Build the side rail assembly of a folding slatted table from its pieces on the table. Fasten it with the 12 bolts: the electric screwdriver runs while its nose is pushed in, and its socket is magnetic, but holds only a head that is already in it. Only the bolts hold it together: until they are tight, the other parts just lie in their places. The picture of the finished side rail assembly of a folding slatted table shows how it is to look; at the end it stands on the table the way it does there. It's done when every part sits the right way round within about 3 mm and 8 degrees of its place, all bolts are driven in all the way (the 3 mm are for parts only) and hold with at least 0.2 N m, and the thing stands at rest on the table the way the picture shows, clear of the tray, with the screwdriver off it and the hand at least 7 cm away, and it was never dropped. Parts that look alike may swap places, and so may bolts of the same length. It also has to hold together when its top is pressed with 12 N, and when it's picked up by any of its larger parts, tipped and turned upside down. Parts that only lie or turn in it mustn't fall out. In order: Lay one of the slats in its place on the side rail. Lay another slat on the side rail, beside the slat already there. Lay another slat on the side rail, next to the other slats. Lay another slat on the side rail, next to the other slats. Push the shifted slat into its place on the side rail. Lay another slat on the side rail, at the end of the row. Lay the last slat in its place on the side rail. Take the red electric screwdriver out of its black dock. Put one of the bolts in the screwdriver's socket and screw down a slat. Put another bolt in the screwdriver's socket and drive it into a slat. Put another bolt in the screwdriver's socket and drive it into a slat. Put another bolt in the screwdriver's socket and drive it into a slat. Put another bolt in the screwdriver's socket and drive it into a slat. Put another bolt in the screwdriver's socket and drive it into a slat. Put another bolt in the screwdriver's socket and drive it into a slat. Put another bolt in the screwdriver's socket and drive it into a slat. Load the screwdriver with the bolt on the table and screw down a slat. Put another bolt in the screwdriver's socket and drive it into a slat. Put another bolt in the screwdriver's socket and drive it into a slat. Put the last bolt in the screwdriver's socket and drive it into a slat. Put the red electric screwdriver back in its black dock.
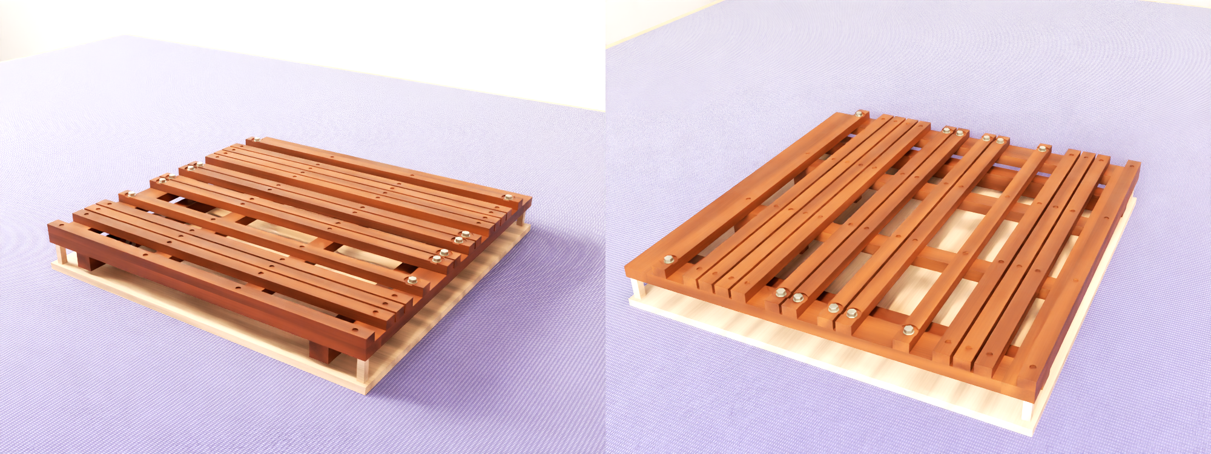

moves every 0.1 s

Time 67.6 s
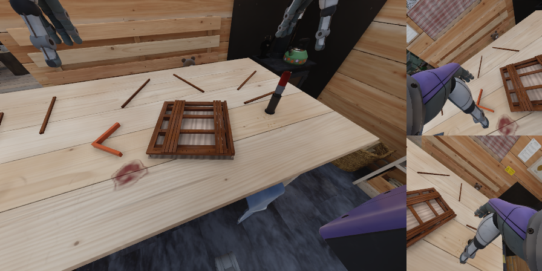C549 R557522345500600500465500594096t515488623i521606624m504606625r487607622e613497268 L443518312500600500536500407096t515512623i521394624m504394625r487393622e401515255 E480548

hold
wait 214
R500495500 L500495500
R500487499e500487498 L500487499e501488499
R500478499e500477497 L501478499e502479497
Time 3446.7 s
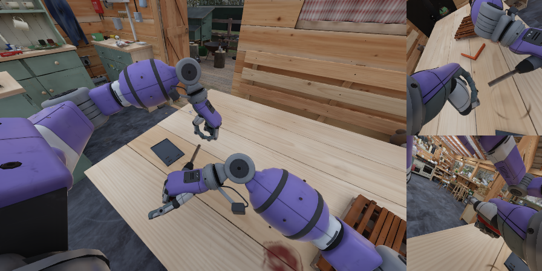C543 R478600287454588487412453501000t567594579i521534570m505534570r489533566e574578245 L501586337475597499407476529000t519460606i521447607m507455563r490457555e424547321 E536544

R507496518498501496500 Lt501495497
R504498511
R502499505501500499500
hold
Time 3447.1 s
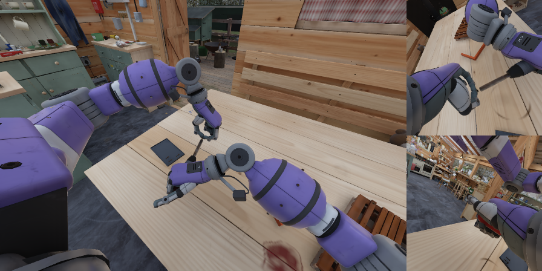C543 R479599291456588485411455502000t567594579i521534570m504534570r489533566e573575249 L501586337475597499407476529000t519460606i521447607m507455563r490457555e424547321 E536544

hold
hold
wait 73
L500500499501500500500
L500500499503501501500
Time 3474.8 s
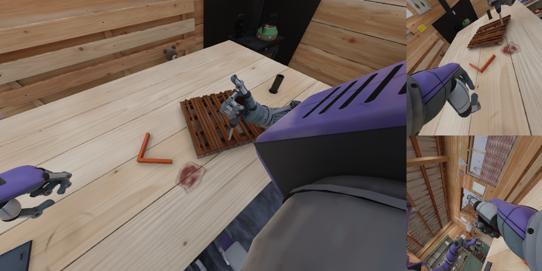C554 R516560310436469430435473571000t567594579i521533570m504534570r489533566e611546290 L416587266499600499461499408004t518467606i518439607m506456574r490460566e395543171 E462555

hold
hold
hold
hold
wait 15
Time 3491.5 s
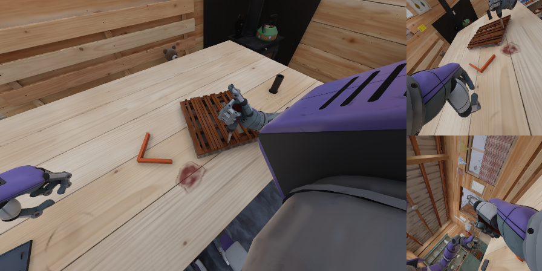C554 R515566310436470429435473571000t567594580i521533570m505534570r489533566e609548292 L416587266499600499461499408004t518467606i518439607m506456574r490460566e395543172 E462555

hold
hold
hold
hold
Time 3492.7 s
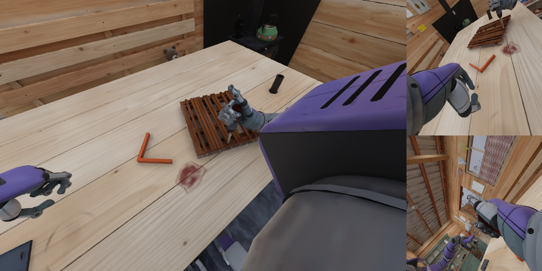C554 R515566310436470429435473571000t567594580i521533570m505534570r489533566e609548292 L416587266499600499461499408004t518467606i518439607m506456574r490460566e395543172 E462555

hold
hold
R501503501
hold
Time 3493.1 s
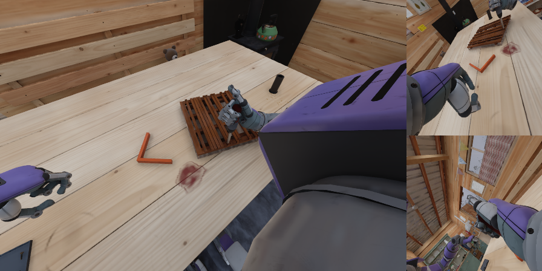C554 R515567310436470429435473571000t567594579i521533570m505534570r489533566e609548292 L416587266499600499461499408004t518467606i518439607m506456574r490460566e395543172 E462555

R501503500
hold
hold
hold
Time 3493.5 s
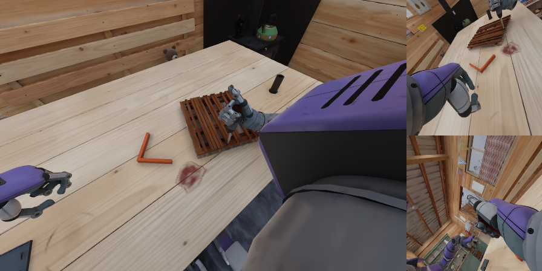C554 R515567310436470429435473571000t567594580i521533570m505534570r489533566e609548292 L416587266499600499461499408004t518467606i518439607m506456574r490460566e395543172 E462555

R500504500
hold
R501503501
Ri500500495m501503492
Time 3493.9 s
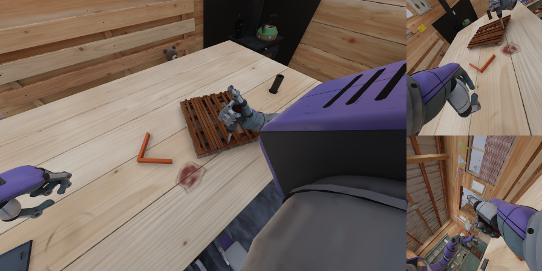C554 R515567310436470429434473570000t567594579i522533569m505534570r489533566e609549292 L416587266499600499461499408004t518467606i518439607m506456574r490460566e395543172 E462555

Rr500503493
hold
hold
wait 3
Re494485518
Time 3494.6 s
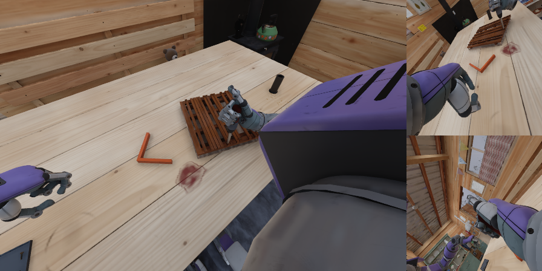C554 R515567310436470429435473571000t567594579i522533569m505534570r489533566e609549292 L416587266499600499461499408004t518467606i518439607m506456574r490460566e395543172 E462555

hold
hold
hold
hold
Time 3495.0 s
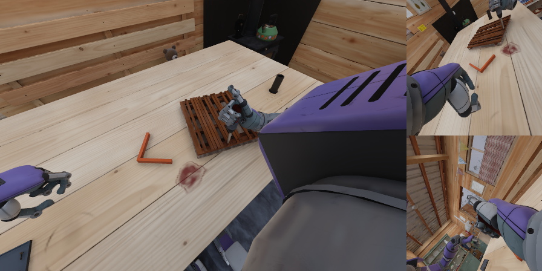C554 R515567310436470429435473571000t567594579i522533569m505534570r489533566e608544297 L416586266499600499461499408004t518467606i518439607m506456574r490460566e395543172 E462555

R502500500499498501500
R502497499499496501500
R502497499499495501500
R502499499499495500500
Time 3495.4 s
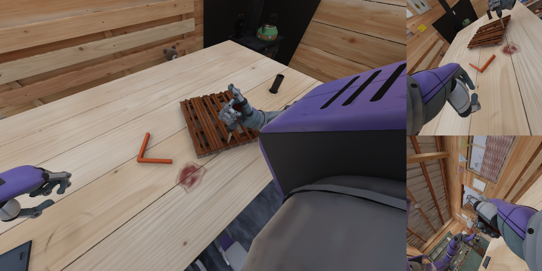C554 R515566309440470426431473567000t567594579i522533569m505534570r489533566e607542298 L416586266499600499461499408004t518467606i518439607m506456574r490460566e395543172 E462555

R502499499499498500500
R500499500499501501500
R499498500500502501500
R499497500
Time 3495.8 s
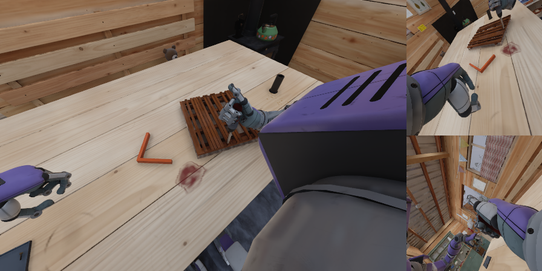C554 R516565309439469427432473568000t567594579i521533569m505534569r489533566e607542299 L416586265499600499461499408004t518467606i518439607m506456574r490460566e395543171 E462555

R500495499
R500495499
hold
R499499500
hold
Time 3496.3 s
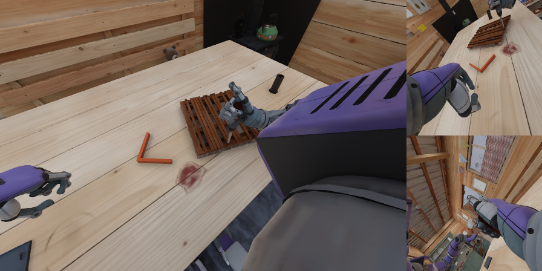C554 R515564309439469427432473568000t567594579i521533569m505534569r489533566e607541298 L416586265499600499461499408004t518467606i518439607m506456574r490460566e395543171 E462555

hold
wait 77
R500497500 L499501498501502500500t500503500i500498500
R500490500 L494502492501507501500
R499482498501501500500 L486504483500514502500t499505500i499496500
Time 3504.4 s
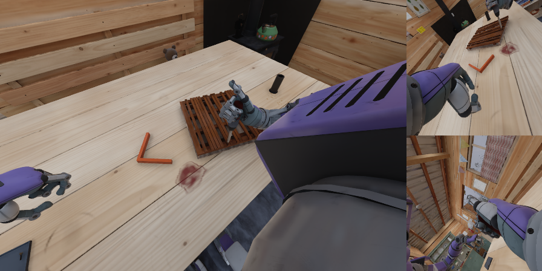C554 R516562309439469427432473568000t567594579i521533569m505534569r489533566e608541297 L415587264499600500457499410006t518469606i518438607m506456574r490460566e395542170 E462555

R496474493504501500500 L476506473499522502500t499507501i499493500
R490475485509501501500 L470508467499528503500t499504500i499496500
R481492473517502503500 L469509465499531503500t499507500i499493500
R474510465523502504500e490500518 L470509466499531503500t500503500i500497500
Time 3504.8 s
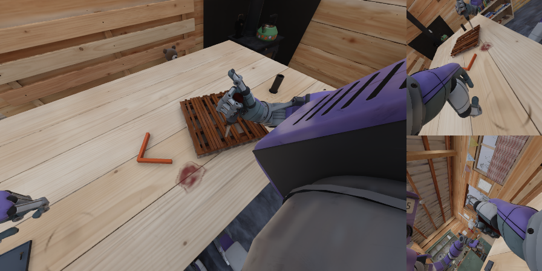C554 R511555303439477424434463565000t567594579i521533569m505534569r489533566e611542292 L404590252495600500427496432016t517475606i517431608m506456574r490460566e397539165 E462555

R473516463524501505500e484499527 L471508468498530503500t499508501i499492500
R475517464524500504500e487511516 L472507469498528504500t500505502i500498500
R474517463525499505500i500500495e491534497 L472506468497528504500t499506501i499494500
R470519460526497505500 L472507465496530504500t500502501i500498500
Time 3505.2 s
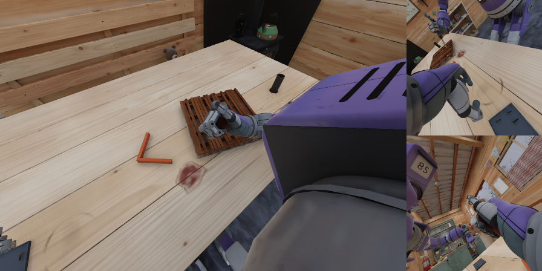C555 R498562292440499420438438548000t567594579i521533569m505534569r489532566e604548303 L390593243491600501406492468026t516482608i517426608m506456574r490460566e395539170 E462555

R467520458526495505500 L471512466496530504500t499505503i499493504
R467521458526494505500 L472518470496527504500t499505506i499496506
R468520458526493505500 L481524479497519503500t499505504i499495505
R468519457526492505500 L491530488498510502500t499507509i499492511
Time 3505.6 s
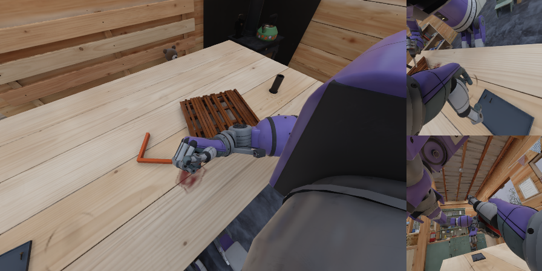C554 R487572268446523419441421517000t567594579i521533569m505534569r489532566e596567297 L381600226487599501401487505035t515488613i515419613m506456574r490460566e396541167 E462555

R470518458525490505500i500500495 L497529496498504502500t500509511i500491512
R471518458525488505500 L499523499t501509510
R470519457524487505500 L501514500t502505505i501496504
R470519458523486504500m500503492e444519519 Lt502502502i500498501
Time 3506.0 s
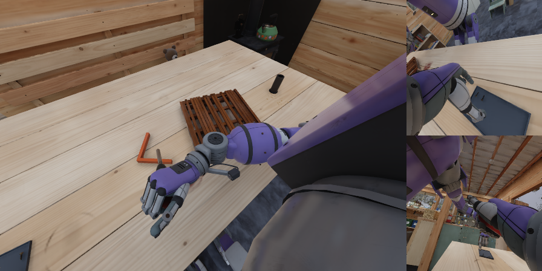C554 R476580252454543423448416484000t567594579i521533569m505534569r489532566e578578303 L381609224486599500401486509049t516497623i515409625m506456574r490460566e396544168 E462555

R470519458523484503500 Lt502501500
R470519458522483503500 Lt500501500
R469520458520483503500 Lt498501500
R468521456520482502500
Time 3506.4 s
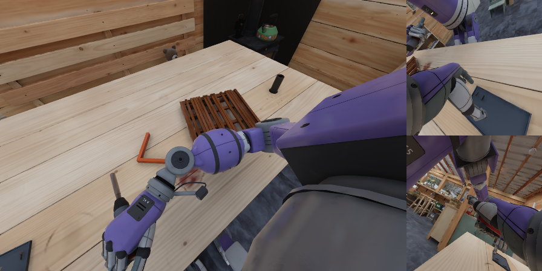C554 R462590232470565431463425445000t567594580i521533569m505534569r489532566e550584309 L381609225485599500401485509052t517499624i515408625m506456574r490460566e396544168 E462555

R471521458518481501500i500500495
R475519462516482501500
R482514471512487501500 L500500500
R487508480509491500500 L500500500
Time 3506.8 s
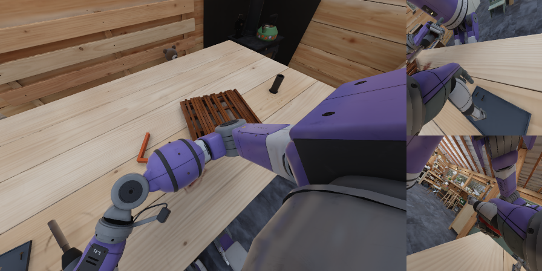C554 R452598217484579440481438424000t567594580i521533569m505534569r489532566e522583306 L381610225485599500401485509052t515499625i515408625m506456574r490460566e397544168 E462555

R493504491505495500500
R497501497
hold
hold
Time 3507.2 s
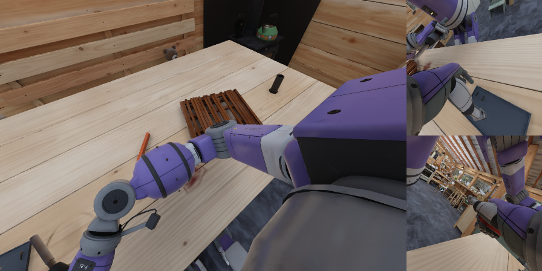C554 R450599214487581443484441421000t567594580i521533569m505534569r489532566e516582305 L381610225485599500401485509052t515499625i515408625m506456574r490460566e396544168 E462555

hold
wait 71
L499500500
L493502500
L485505499
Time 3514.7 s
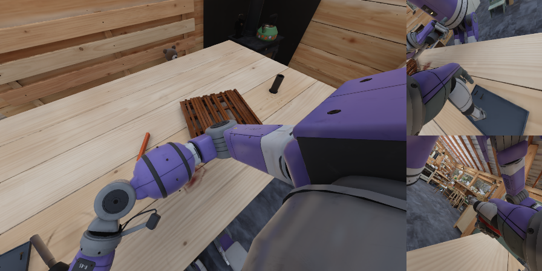C554 R450599214487581443484441421000t567594580i521533569m505534569r489532566e516582305 L379610225486599500401486509052t515499625i515408625m506456574r490460566e396545169 E462555

L480507499
L477507499
L481508499500500500500
L486510500
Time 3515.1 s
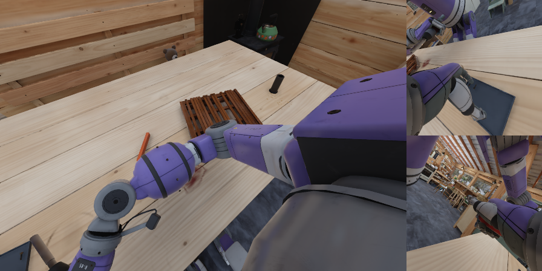C554 R450599214487581443484441421000t567594580i521533569m505534569r489532566e517582305 L370613224486599500401486509052t515499625i515408625m506456574r490460566e395548173 E462555

L491509501
L495507504
L497504506e498500507
L497501507
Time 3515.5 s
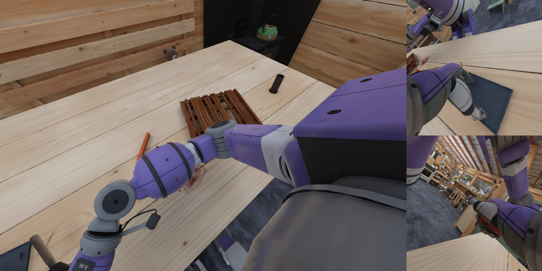C554 R450599214487581443484441421000t567594580i521533569m505534569r489532566e517582305 L368616226486599500401486509052t515499625i515407625m506456574r490460566e395549177 E462555

L496500507
L495501507
L495500507i500501500
L496500507
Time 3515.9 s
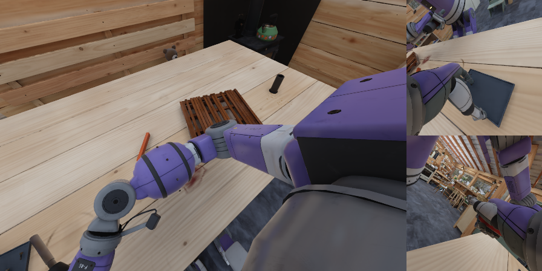C554 R450599214487581443484441421000t567594580i521533569m505534569r489532566e517582305 L366616229486599500401486509052t515499625i515408625m506456574r490460566e394550181 E462555

L500498506
L504496504
L507499504
L508504505
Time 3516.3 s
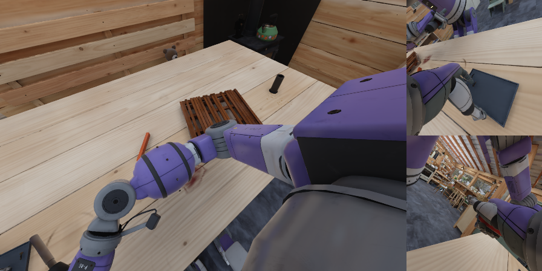C554 R450599214487581443484441421000t567594580i521533569m505534569r489532566e517582305 L368615231486599500401486509052t515499625i515408625m506456574r490460566e394550181 E462555

L505505504
L499503502
L497502501
L496501500
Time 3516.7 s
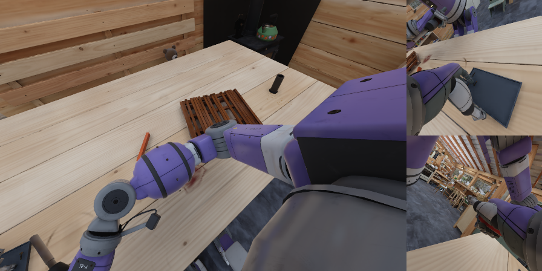C554 R450599214487581443484441421000t567594580i521533569m505534569r489532566e516582305 L368617232486599500401486509052t515499625i515407625m506456574r490460566e394551182 E462555

L496500499
L496500499
L496501499
L495501498
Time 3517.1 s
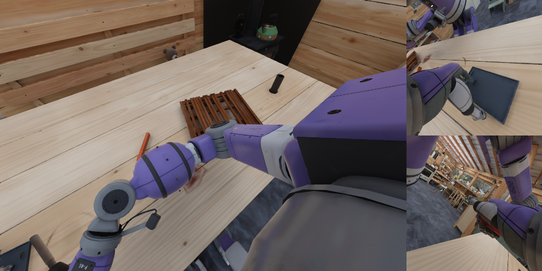C554 R450599214487581443484441421000t567594580i521533569m505534569r489532566e516582305 L366617231486599500401486509052t515499625i515407625m506456574r490460566e394551183 E462555

L495501497
L495501496
L495501495
L495501495
